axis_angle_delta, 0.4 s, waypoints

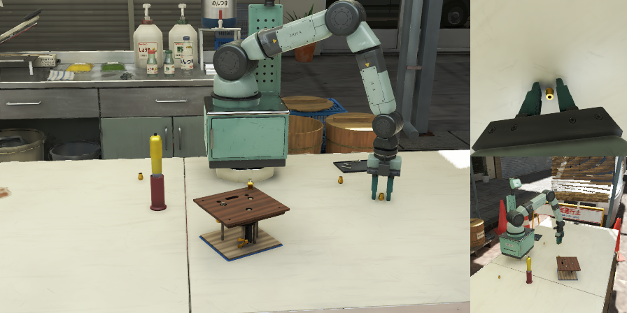R 254 386 12, 0 0 -100, 34 94 0, 32. Camera 1838 -210 707, -94 9 -33, 9 100 1

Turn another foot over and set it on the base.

position: 0.0 0.0 0.0; rotation: 0.86 0.02 -0.51 0.2; gripper: 0.0
